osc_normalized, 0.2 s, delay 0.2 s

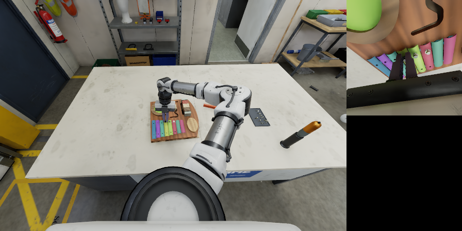R 710 46 46, -31 1 -95, -5 -100 1, 7. Base. Head 0 52. Camera 245 0 681, 62 0 -79, 0 -100 0

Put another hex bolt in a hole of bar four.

[0.000, 0.000, 0.000, 0.000, 0.000, 0.000, 0.76, 0.000, 0.000, 0.000, 0.000, 0.000]
